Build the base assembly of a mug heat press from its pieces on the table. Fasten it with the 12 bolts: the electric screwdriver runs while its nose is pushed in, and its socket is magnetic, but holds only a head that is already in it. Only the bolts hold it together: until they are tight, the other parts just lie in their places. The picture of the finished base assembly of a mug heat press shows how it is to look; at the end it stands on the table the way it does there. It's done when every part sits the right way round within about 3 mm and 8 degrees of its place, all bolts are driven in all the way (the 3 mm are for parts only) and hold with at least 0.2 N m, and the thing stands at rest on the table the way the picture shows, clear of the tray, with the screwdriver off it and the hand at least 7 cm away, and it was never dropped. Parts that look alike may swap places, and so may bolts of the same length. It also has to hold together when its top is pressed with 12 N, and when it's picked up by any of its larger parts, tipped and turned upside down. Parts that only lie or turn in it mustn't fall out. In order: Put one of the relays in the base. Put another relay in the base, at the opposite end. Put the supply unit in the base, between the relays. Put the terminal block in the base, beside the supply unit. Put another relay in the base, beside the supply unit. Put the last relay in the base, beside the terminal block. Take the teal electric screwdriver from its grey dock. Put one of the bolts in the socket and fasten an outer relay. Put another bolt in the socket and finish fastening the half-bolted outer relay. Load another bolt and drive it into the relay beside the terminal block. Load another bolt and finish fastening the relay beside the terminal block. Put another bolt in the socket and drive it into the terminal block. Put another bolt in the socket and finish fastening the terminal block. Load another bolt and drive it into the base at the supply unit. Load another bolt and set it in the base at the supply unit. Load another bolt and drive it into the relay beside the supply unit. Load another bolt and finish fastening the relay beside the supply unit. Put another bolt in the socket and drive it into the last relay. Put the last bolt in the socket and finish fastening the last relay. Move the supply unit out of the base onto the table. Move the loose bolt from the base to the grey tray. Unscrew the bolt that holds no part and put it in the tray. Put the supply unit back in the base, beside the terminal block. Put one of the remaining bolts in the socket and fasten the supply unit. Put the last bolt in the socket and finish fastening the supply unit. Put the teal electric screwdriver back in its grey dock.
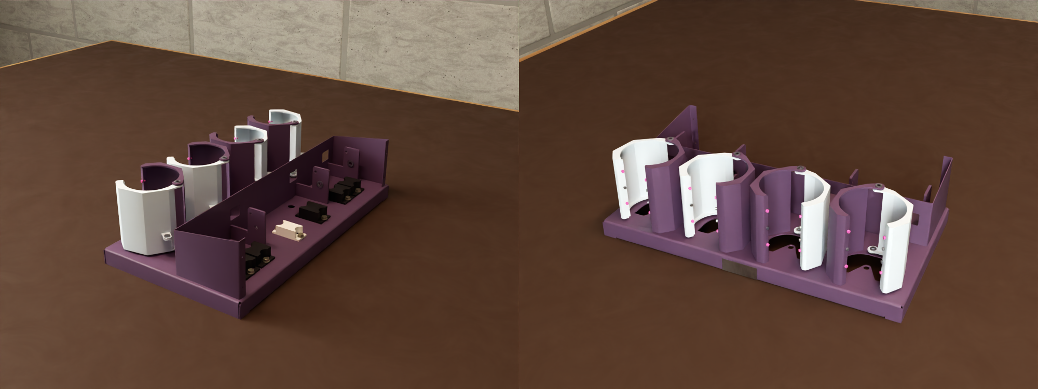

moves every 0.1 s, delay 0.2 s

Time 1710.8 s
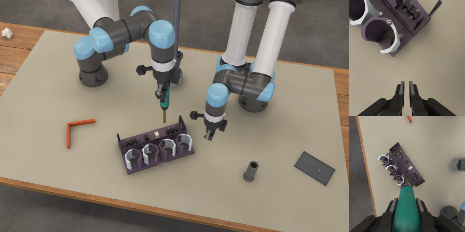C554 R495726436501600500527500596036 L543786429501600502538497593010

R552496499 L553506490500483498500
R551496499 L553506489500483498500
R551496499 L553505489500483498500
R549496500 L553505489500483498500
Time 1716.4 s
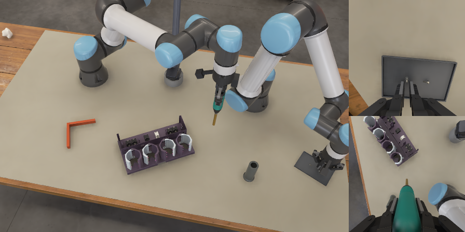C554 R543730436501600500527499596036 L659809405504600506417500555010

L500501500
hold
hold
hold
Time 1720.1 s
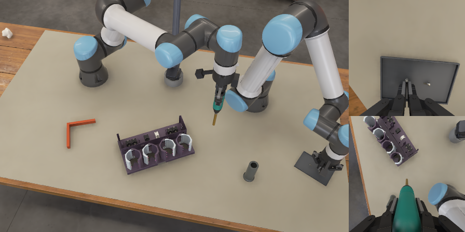C554 R543730436501600500527499596036 L659810405504600506417500555003

hold
hold
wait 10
L500500500500500500490
L499491500
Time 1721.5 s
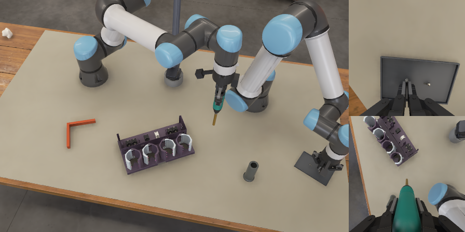C554 R543730436501600500527499596036 L659810405504600506417500555002

L497479500
L488471503501503505500
L475473507502507511500
L461480510502512518500
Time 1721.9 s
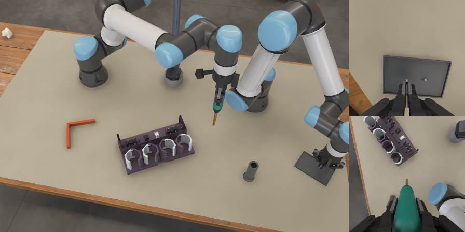C554 R543730436501600500527499596036 L658804405503600505417500556002

L450488513502515523500
L446491515501516526500
L445492515500516526500
L444491514499515527500
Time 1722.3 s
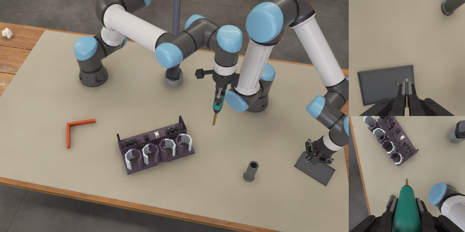C554 R543730436501600500527499596036 L640796410479597510432478570002

L444491513497514527500
L445491514495514527500
L446491515494513527500
L444490515493512528500
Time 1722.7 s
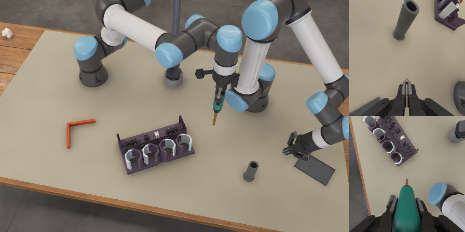C554 R543730436501600500527499596036 L616793416448584515461461584002

L445490514492511528500
L445489514491509528500
L446489514490508528500
L446490515489507527500
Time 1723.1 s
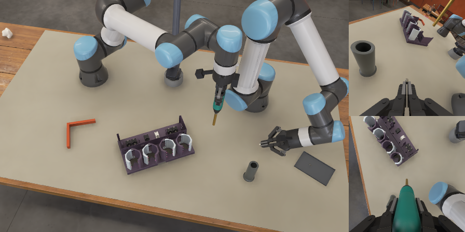C554 R543730436501600500527499596036 L593788423422560519493462592002

L446491515488505527500
L447490515488503527500
L450490514489502526500
L458492511490501522500
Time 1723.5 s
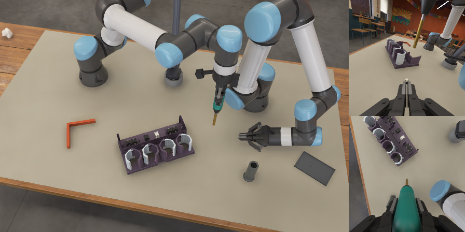C554 R543730436501600500527500596036 L569784429406529520514480597002

L467494508492500517500
L477497505495499511500
L485499504497499506500
L489499503
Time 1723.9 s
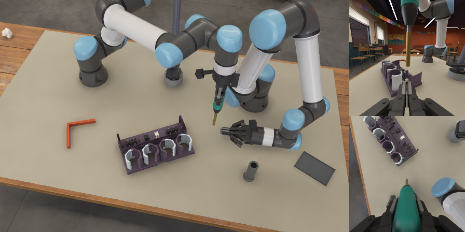C554 R543730436501600500527499596036 L552781434402504520520498598002

L490500502
L490500502
L491500501
hold
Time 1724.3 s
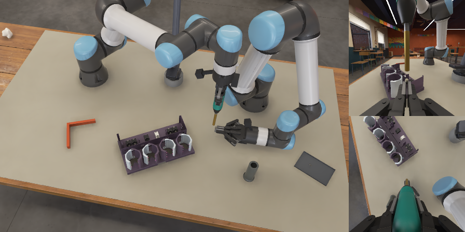C554 R543730436501600500527499596036 L547781435402501519519500598002

hold
L500500500
hold
hold
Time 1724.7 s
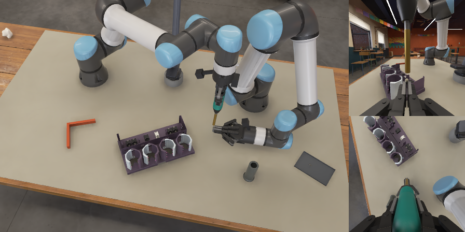C554 R543730436501600500527499596036 L545781435402501519519500598002

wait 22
R500500500
R501503500
R501506499
R500506499
R500504499
hold
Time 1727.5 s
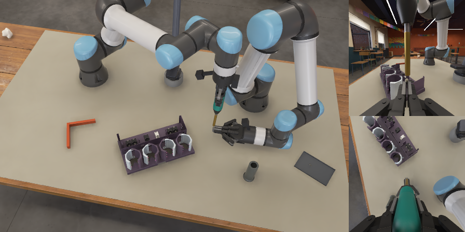C554 R543732435501600500527499596036 L545781435402501519519500598002

R500501500
R500501500
R501501500
L500499500
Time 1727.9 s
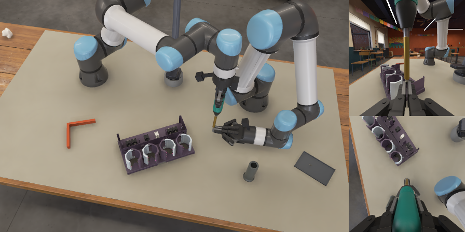C554 R543733435501600500527499596036 L545781435402501519519500598002

R502500500
hold
R502501500 L500500500500500501500
hold
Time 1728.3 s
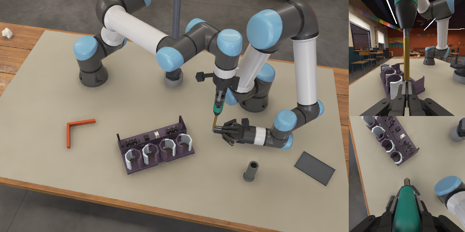C554 R544733435501600500527500596036 L545781435402501519519500598002

R500500500 L500499500
hold
hold
R500500500
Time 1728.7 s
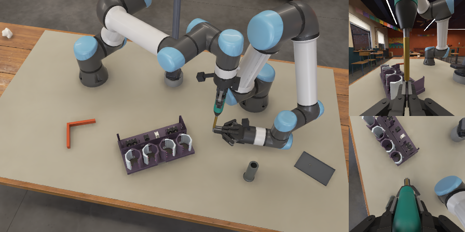C554 R544733435501600500527500596036 L545781435402500519519501598002

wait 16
R500499500
R500497500 L500499500500500500508
R500496500 L500500500500500501500
R501496500
R502498500
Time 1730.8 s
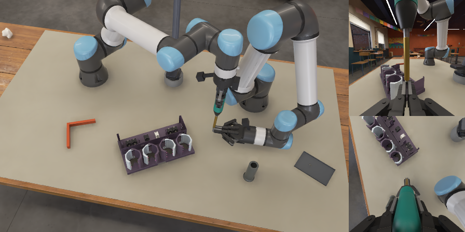C554 R544733435501600500527499596036 L545780435402500519519501598003

R502500500
R501501499
R500502499
R500502500
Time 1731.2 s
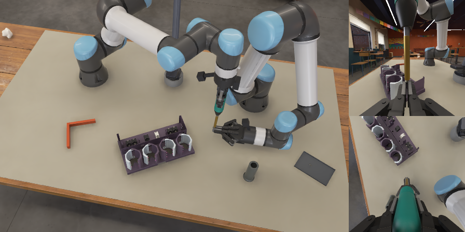C554 R545733435501600500527499596036 L545781435402499519519501598003

R500501500
R499500501
R498499501500501500500
R498500500500508500500
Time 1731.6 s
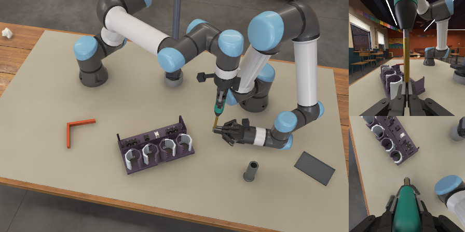C554 R545734435501600500527499596036 L545781435402500519519501598003

R498502500500518500500
R498502499500529500500
R498501499500538501500
R499501499501543501500 L500499500
